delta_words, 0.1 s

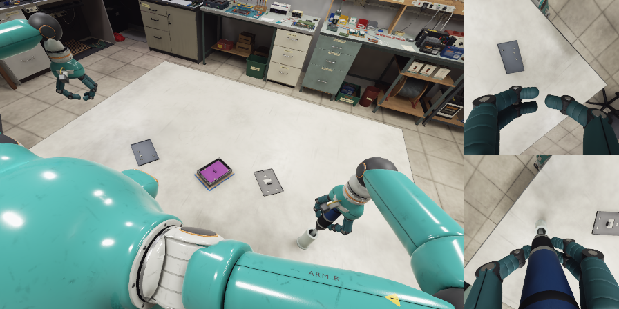R 327 564 265, -2 100 2, -38 -3 92, 27, tips 0 -23 144, 12 21 146, -12 22 146. L -511 478 662, 0 100 0, -96 0 -30, 8, tips 0 13 129, 12 -12 131, -12 -12 131. Base. Camera 1530, 6 74 66, 100 -8 0

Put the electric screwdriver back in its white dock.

R down 22 tipaway 0 close 15t500531485i500475489m500476491 L right 0 open 1t500500500i500500500m500500500 B500500500
